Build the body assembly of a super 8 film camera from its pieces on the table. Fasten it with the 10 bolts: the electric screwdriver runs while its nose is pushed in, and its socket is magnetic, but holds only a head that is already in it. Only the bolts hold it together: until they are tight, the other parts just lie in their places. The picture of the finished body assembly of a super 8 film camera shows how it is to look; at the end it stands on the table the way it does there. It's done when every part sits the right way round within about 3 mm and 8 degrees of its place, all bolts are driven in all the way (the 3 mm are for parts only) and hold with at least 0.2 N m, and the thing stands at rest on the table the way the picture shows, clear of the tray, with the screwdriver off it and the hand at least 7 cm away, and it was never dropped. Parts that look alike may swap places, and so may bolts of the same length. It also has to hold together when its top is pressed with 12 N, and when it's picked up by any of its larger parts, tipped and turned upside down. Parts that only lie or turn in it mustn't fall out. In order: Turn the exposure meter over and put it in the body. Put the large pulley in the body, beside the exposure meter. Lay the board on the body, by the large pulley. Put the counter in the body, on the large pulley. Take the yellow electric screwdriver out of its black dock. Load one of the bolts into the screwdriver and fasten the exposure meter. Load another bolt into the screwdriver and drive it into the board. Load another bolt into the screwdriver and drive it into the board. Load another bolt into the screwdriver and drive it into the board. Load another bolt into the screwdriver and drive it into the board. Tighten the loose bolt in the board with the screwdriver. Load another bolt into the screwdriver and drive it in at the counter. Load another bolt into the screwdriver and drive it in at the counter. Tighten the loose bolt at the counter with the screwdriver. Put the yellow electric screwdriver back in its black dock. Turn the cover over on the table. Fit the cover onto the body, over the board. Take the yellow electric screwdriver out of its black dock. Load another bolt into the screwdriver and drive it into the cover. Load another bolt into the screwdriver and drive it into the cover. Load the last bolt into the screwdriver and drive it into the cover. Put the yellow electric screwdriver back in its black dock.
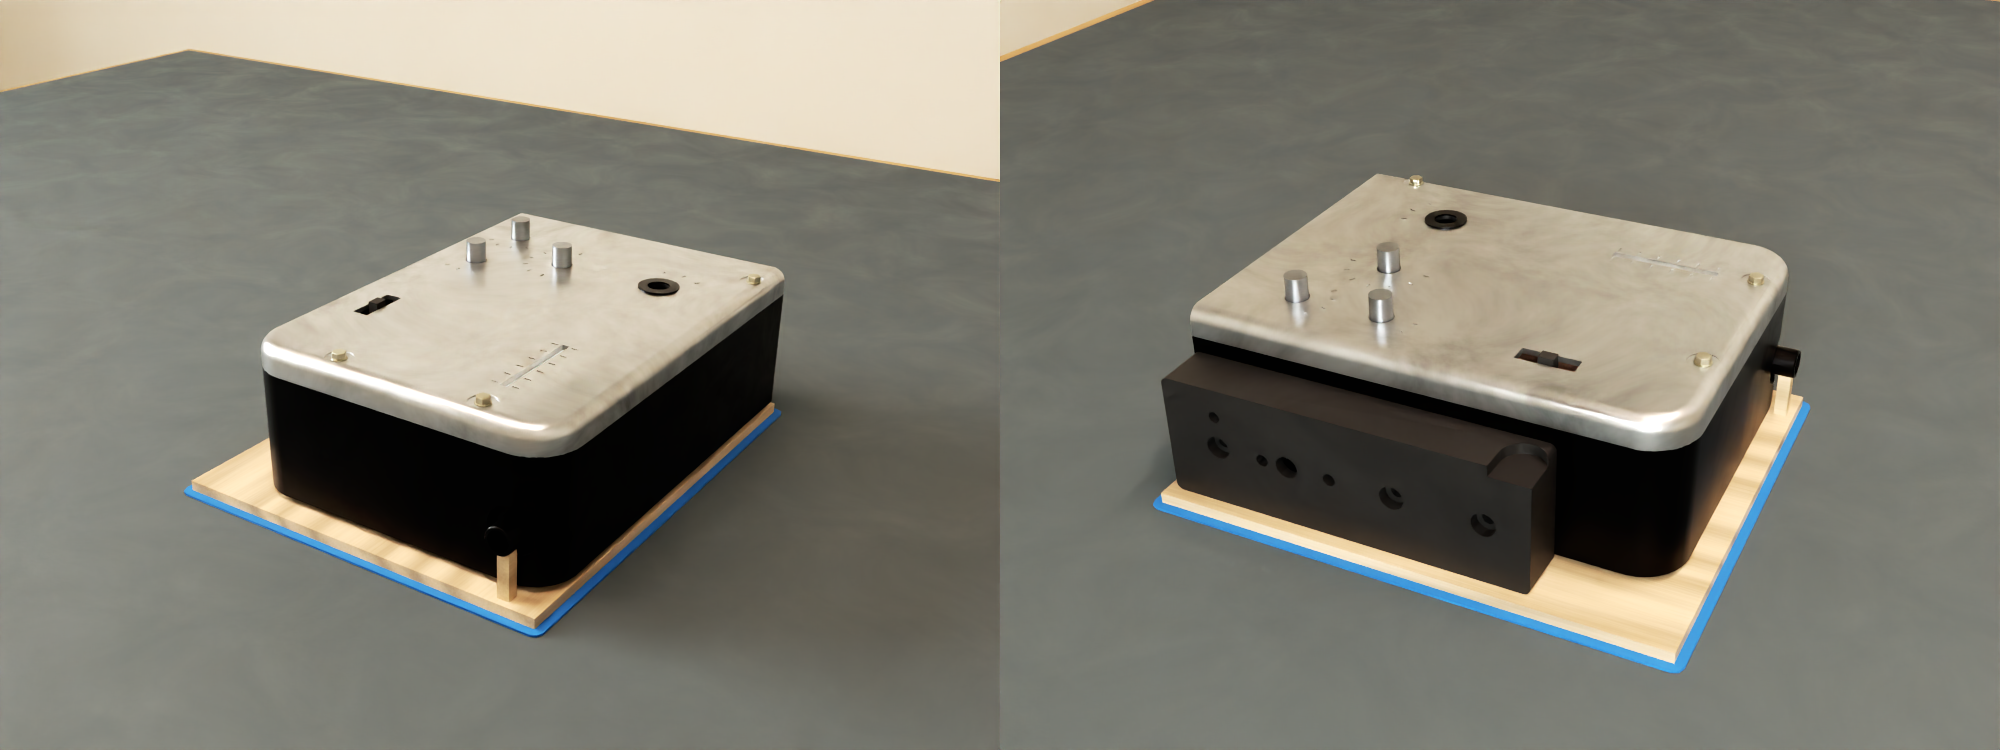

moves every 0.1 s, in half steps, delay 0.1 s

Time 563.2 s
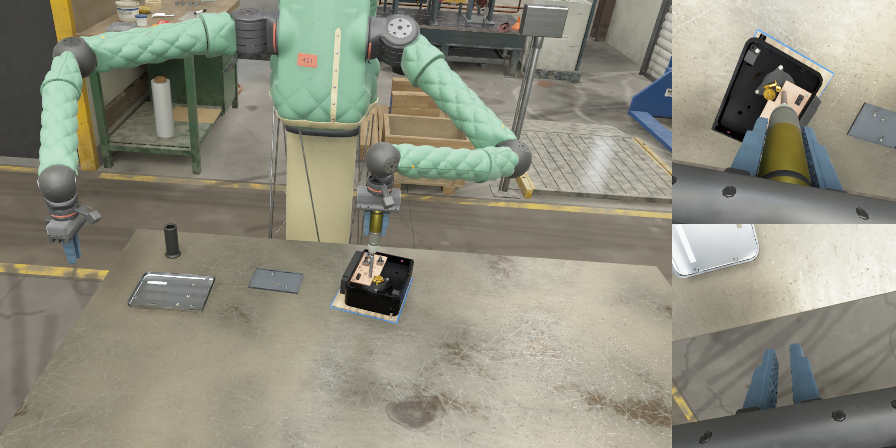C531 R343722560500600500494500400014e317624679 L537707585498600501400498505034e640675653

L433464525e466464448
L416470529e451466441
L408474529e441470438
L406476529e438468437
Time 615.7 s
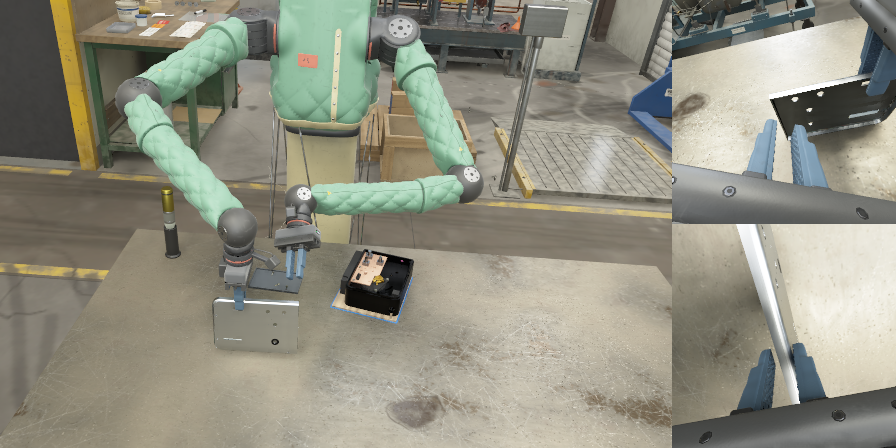C531 R454727528500600500495500400020e378633624 L487717545497557418408531525017e604690638

L533486508533456546500
L533484508533454544500
L536486506534450542500e476526510
R501496504498500500500 L535486508532448538500
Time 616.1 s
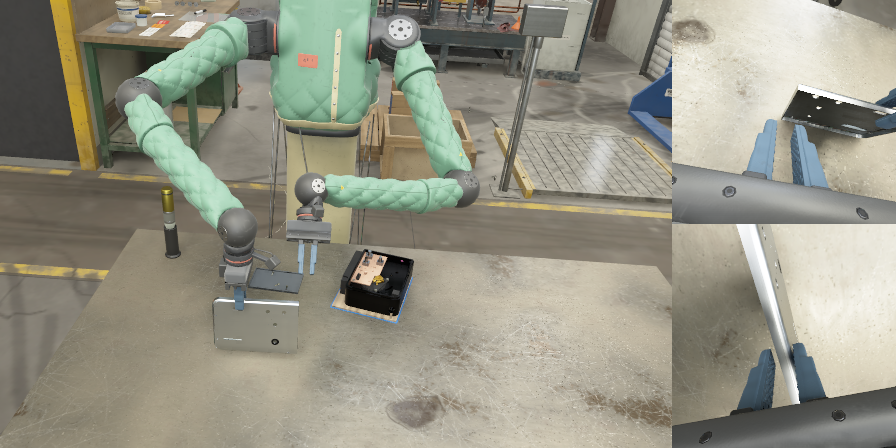C531 R454727528500600500495500400020e378633624 L494715546497575434400493497017e603697643

R501496506492498501500 L533486508533446534500
R502498511486498502500 L533488510532446530500
R503498521478498500500e480496509 L531486509532442528500
R501502533467496501500 L531486509533440524500e452518498
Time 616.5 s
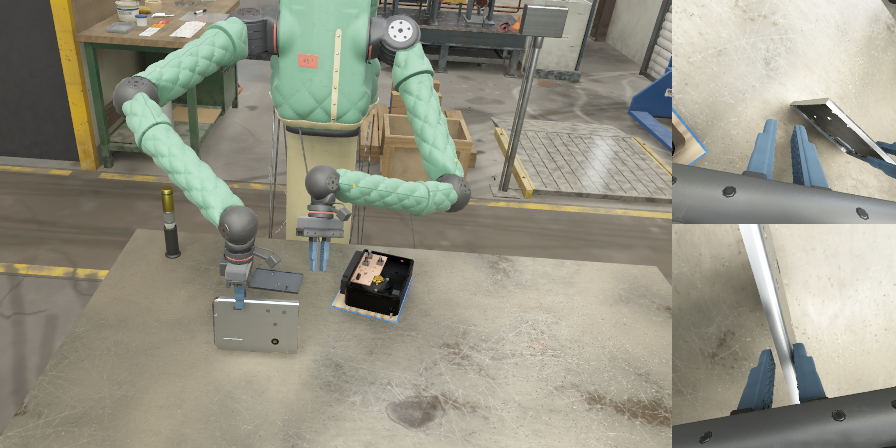C531 R454727529499600494496494400020e375633626 L501713548498588453414474456017e597703646

R497506544459496501500 L531488511531438521500
R498508550457498501507 L533486508530438515500
R497514552455500501500 L535490508532436514500e456498485
R500516547458500499524 L532488505531438509500e485474471
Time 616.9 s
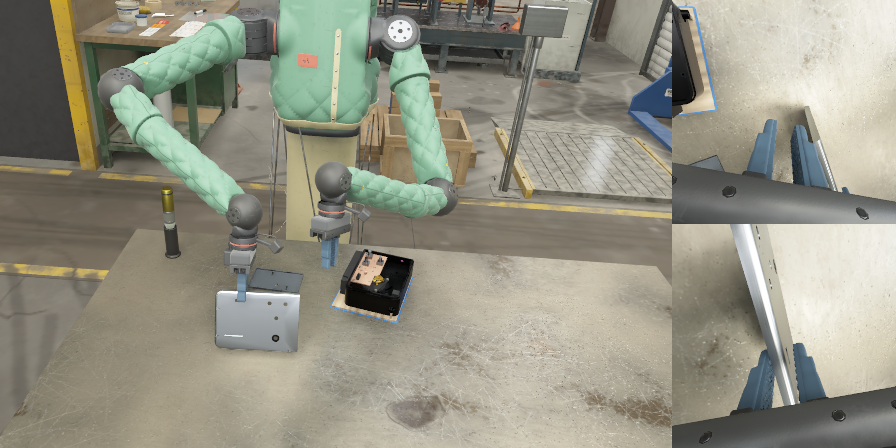C531 R453729537499595468498468405020e363630632 L507711550500597474447478418017e588707646

R504516537465500500500 L530490505527446507500e508460465
R506516527476500500517 L524488504522456504500e516458466
R506510515486500500500 L520490503516468503500e519462473
R503508509494500501500 L512492504510482504500e513470480
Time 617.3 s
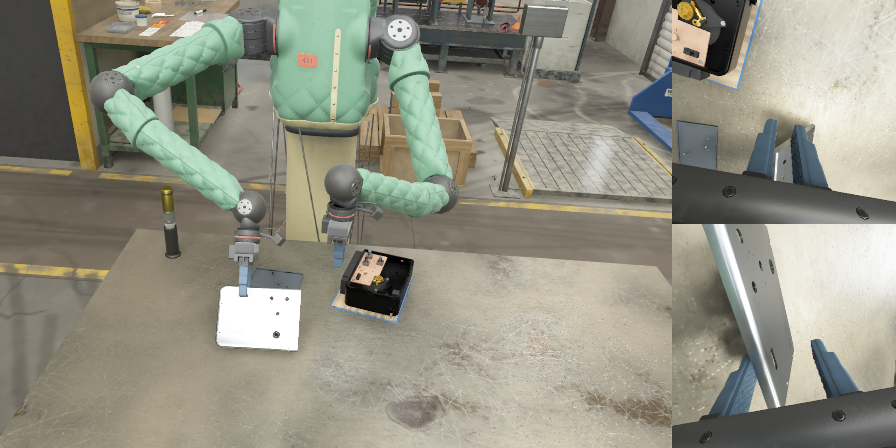C531 R454732545499583445498445417062e356635638 L513709551501600494486494401017e589701641

R501508506 L506496503504492503500
R502514511
R501522518
R501536529500500500505
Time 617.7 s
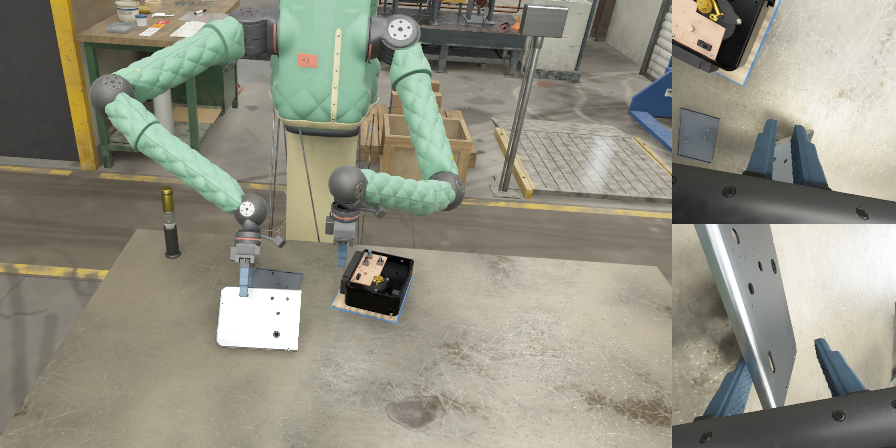C531 R454735547499582442498442418062e355637639 L514708551499600499495499400017e591698640

R503548533
R505554533
R503552529500500500497
R502546523
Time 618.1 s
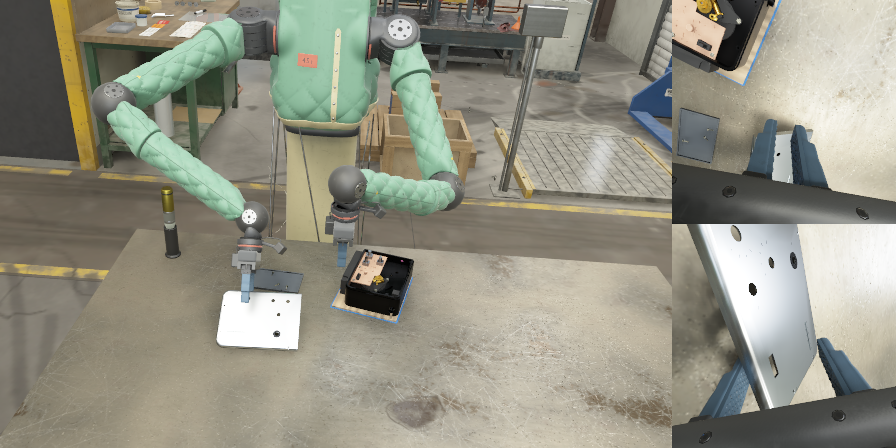C531 R454745553499582443498443418067e355644640 L514708551500600499494499400017e591698640

R501536518
R502526514
R499518516
R499506516
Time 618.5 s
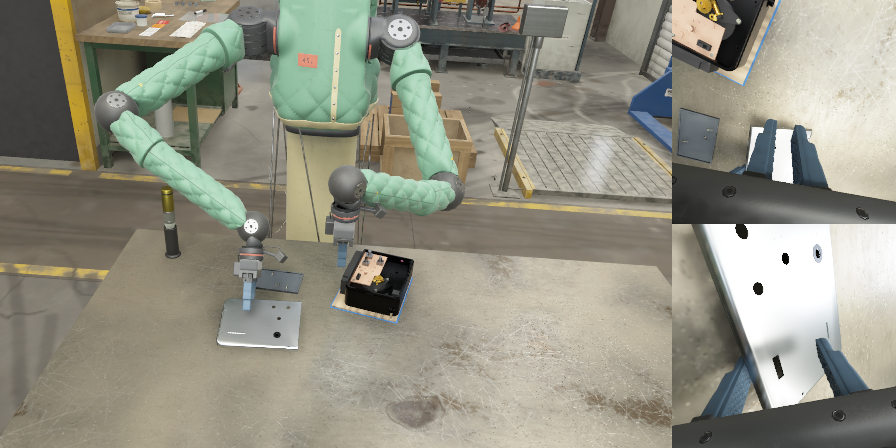C531 R454754557499582443497443418065e356650642 L514708551500600499494499400017e591698640

R501498516e507502497
R503498517
R505496517
R503494521
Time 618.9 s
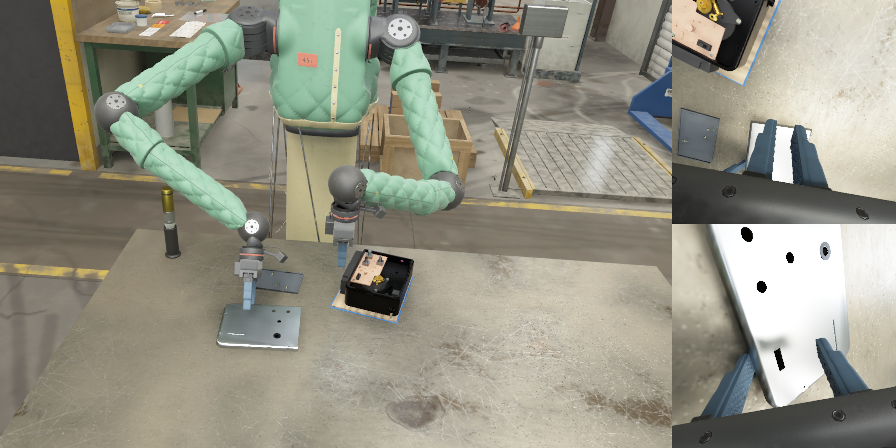C531 R454755560499582442497442418065e355650642 L514708551500600499494499400017e591698640

R503488521
R503482519
R503476517
R502474514
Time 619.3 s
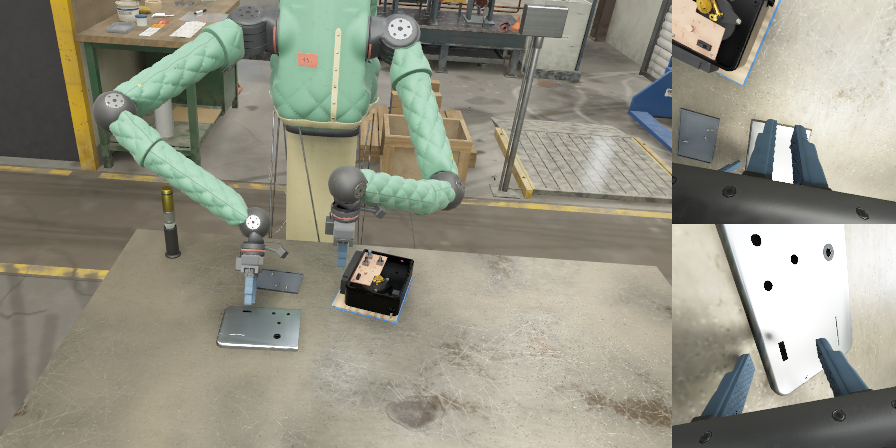C531 R454753564499582443498443418064e353650644 L514708551500600499494499400017e591698640

R500476512
R501482508
hold
hold
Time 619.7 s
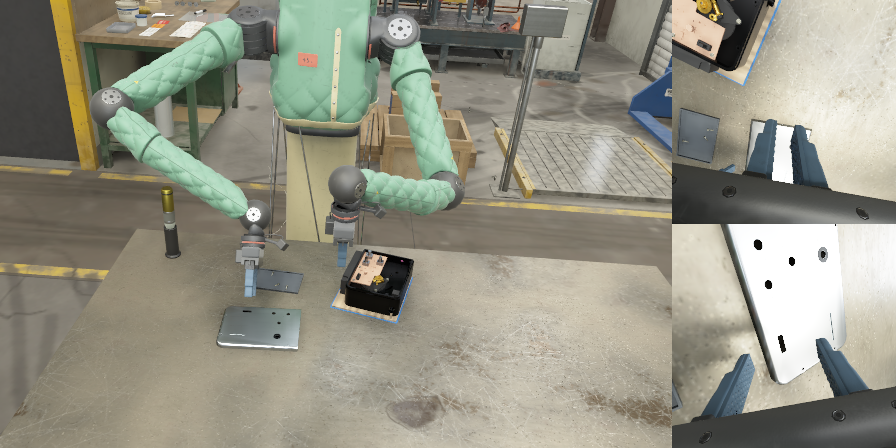C531 R454749566499582443497443418064e351648645 L514708551500600499494499400017e591698640

hold
hold
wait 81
R502496502500496502504 L502498500500504500504e500488488
R504494503503490507500e513486484 L501500496500512500500e514472478
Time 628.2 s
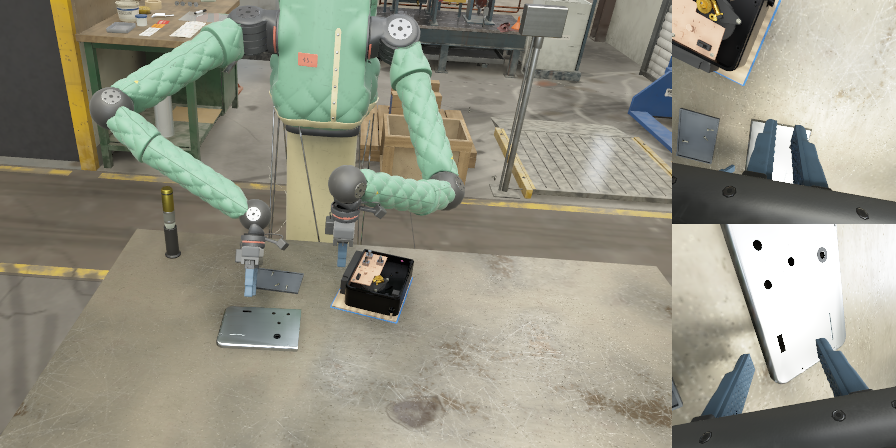C531 R454749566499582443498443418064e351648645 L514708551500600499494499400017e591698640

R505492505508480512500 L500502490500524500509e525452470
R507490505515468519500 L497508479500538500500e533434463
R507492507520456524500 L497510471500554500504e525430460
R509494508524446528500 L496514465500566502500
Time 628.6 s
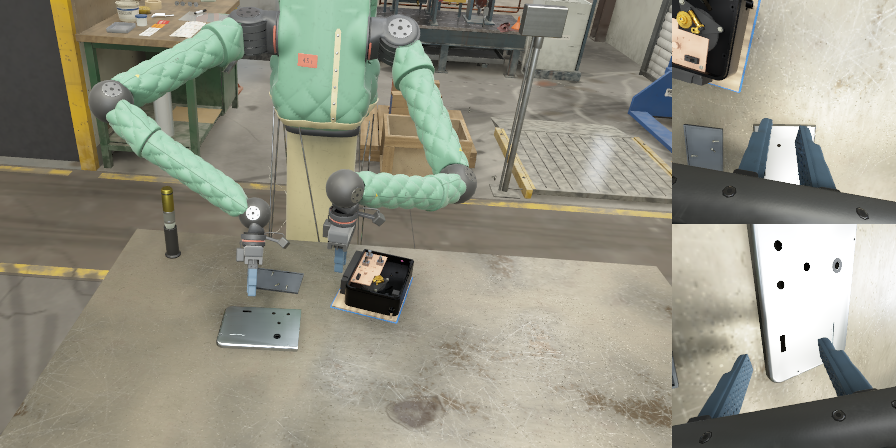C531 R455748566500586449519450416068e353642641 L513710547500600499472499404030e598689635

R509496510526440529500 L492516460500572502505
R508498512528438527504 L490518460500574502500e476464472
R508500512526436525500 L489516460500574502504
R508500512527434521497 L488516462500574500500
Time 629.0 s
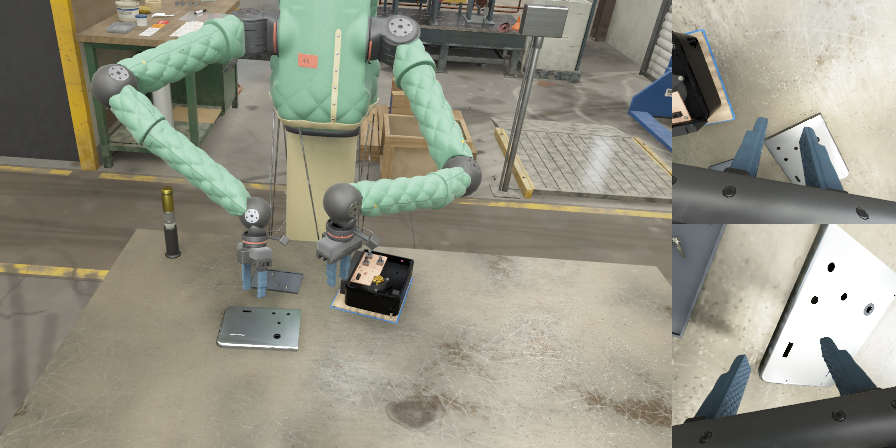C531 R457748568501594466562473427072e360628634 L512714538499600499428499431039e598679629

R508502513528432517500 L486516463500574500505
R506502511526434514500e536494478 L485514467500572500500
R506502511527434511500e524522488 L485516469498574502504e464472474
R507502509525440508500 L483516471498574502500
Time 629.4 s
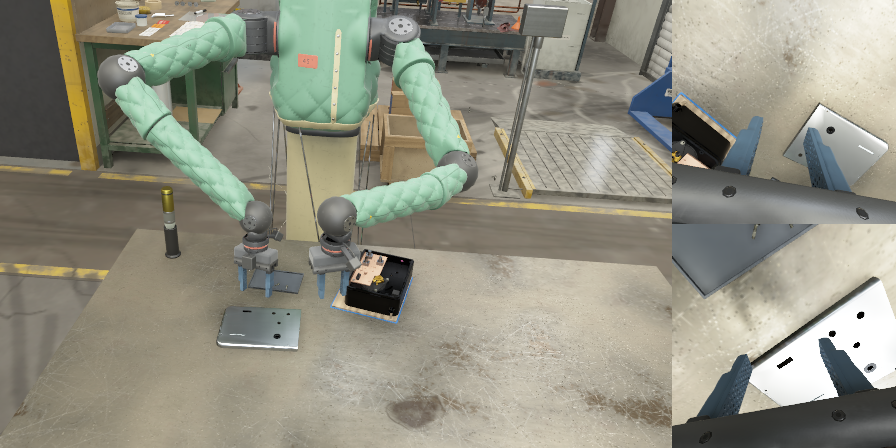C531 R458750570502599485593493463070e367620629 L509719530499600501402499479048e594674624

R505500509519448505500 L482512473498576502505
R505502509514462502500 L481518479500576500500
R501498506508478501500 L485516479500574500504
R502496502504490501500 L481516483500574500500
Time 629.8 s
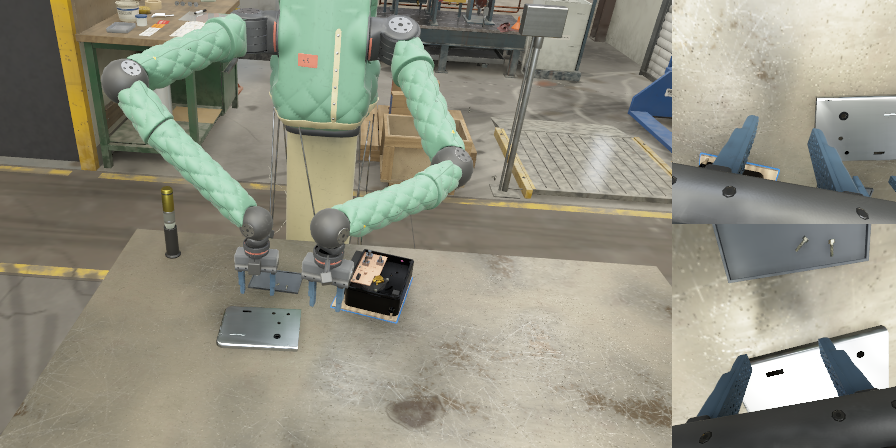C531 R459750571502600499600498495070e369622627 L505723523498600501406498533057e589669620

L478518484498574500505
L474520484498572500500e446484481
L472522485500574500504
L474520487500574500500
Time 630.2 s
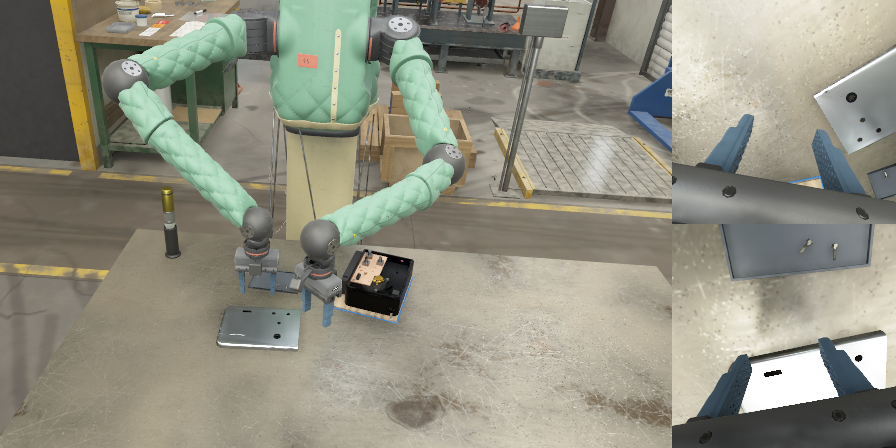C531 R459750571501600500600499498070e370623627 L500728519499600502437498578066e582666618

L471518491500574502503
L470518495500572502500
L470520499500574500500
L469522501498576500500e441492490
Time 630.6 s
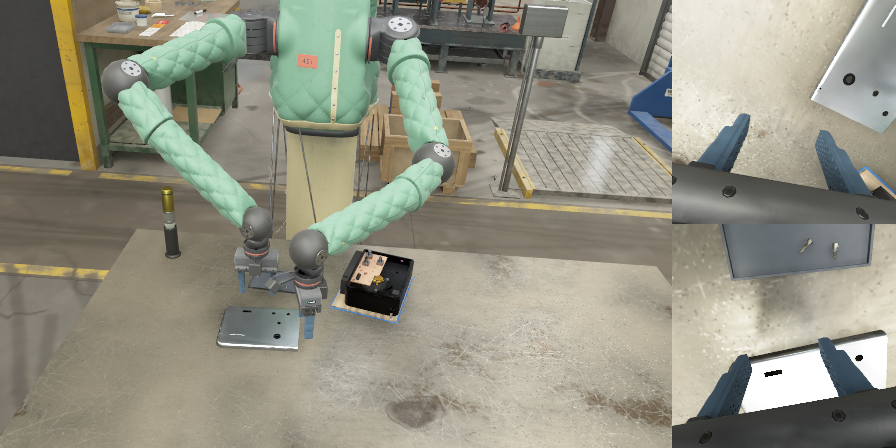C531 R459750571501600500600499498070e370623627 L493733517500600502487498599069e575664616

L471522501498574502500
L467522505500576502500
L464520506500574500504
L462520508498574500500
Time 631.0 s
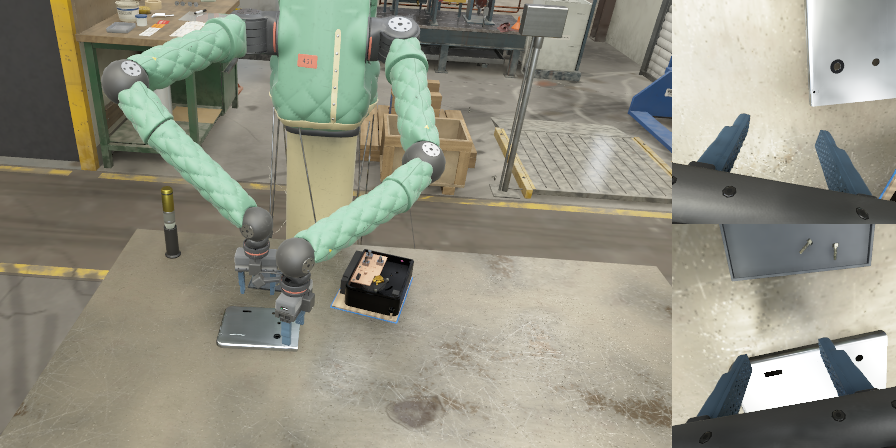C531 R459750571501600500600499498070e370623627 L485739517500600502541498591069e568664614

L462522512498574500500
L459522515500574500500
L457520517500572500500e431500499
L459522517500574500500
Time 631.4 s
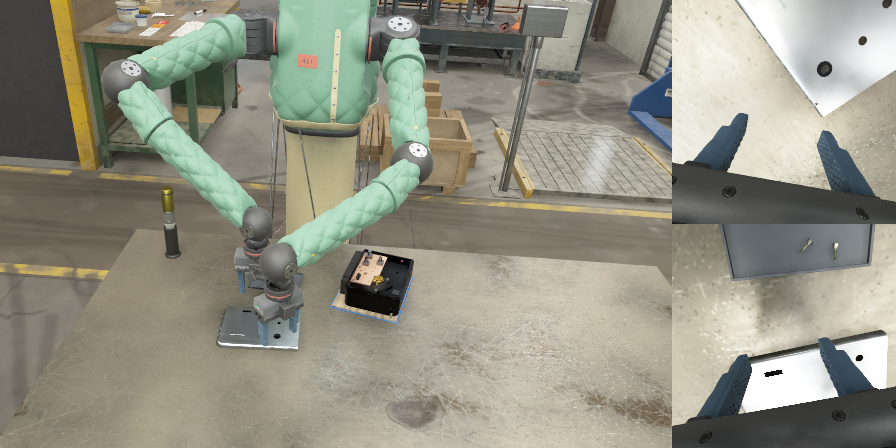C531 R459750571501600500600499498070e370623627 L476744519501600501582498557073e560664614

L461522516500570502500
L465520514500564502503
L473516514500552500500
L484508511500534500500
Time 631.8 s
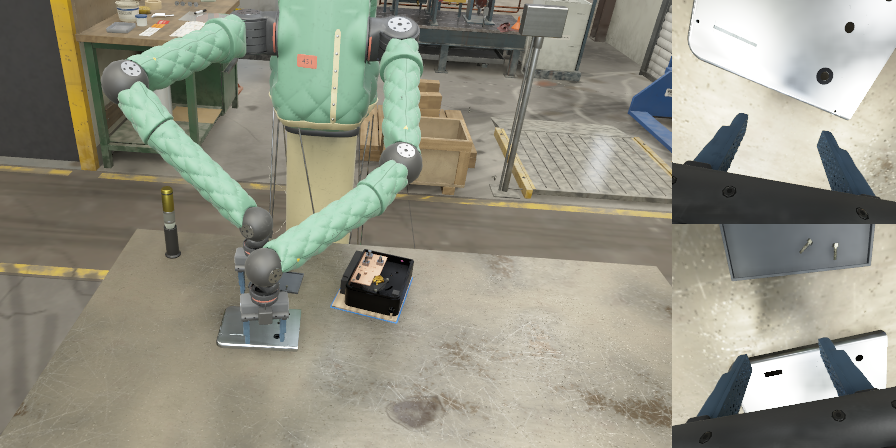C531 R459750571501600500600499498070e370623627 L467749522501600501599499511073e553665614

L492504509500520500494
hold
hold
L502496502
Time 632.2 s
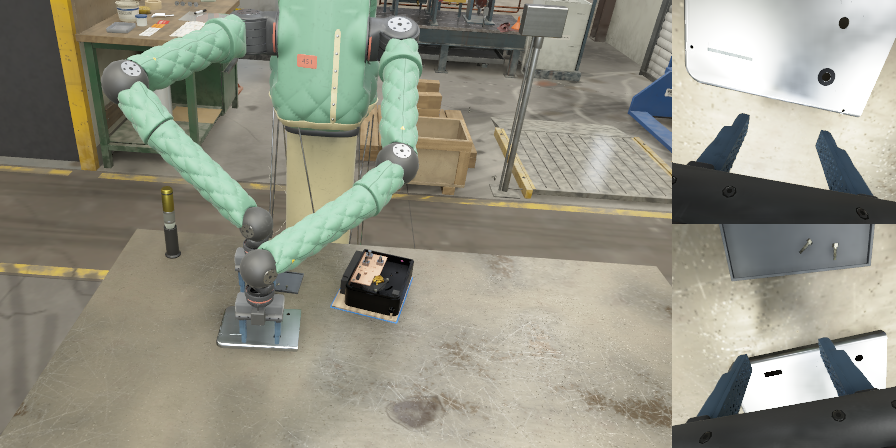C531 R459750571501600500600499498070e370623627 L466751523502600501600498498070e550666615

hold
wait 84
R502498502
R502504500 L501502504
R504510501 L503508505
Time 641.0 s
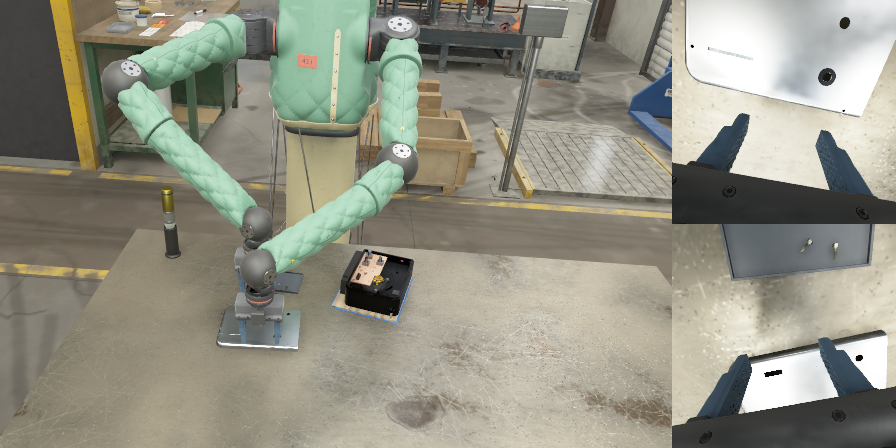C531 R459750571501600500600499498070e370623627 L466751523502600501600498498070e550666615

R502518500 L505518505
R502524500 L506524503498500502500
R502528498 L505530507
R505528497 L505528509e458510509
